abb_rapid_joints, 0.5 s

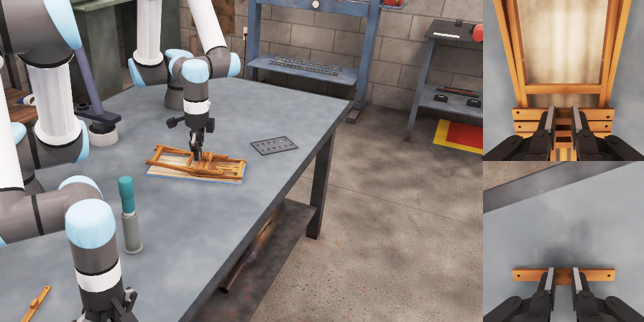R joints -37 27 107 134 90 -20, 603 -655 32, 0 0 -100, -30 -96 0, 17. L joints 37 19 113 132 90 -124, 405 -5 65, 1 0 -100, -33 94 0, 17. Camera 1077 -1069 772, -38 78 -51, 89 45 3
T_ROB_R: MoveAbsJ [-36.8,27.0,106.7,134.4,89.8,-19.5], vmax, fine, tool0;
T_ROB_R: g_MoveTo 16.8;
T_ROB_L: MoveAbsJ [36.9,18.8,112.9,132.1,90.2,-123.8], vmax, fine, tool0;
T_ROB_L: g_MoveTo 16.6;

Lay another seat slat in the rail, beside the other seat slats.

T_ROB_R: g_MoveTo 0.0;
T_ROB_L: MoveAbsJ [36.9,18.9,112.9,132.2,90.2,-123.8], vmax, fine, tool0;
T_ROB_L: g_MoveTo 27.8;
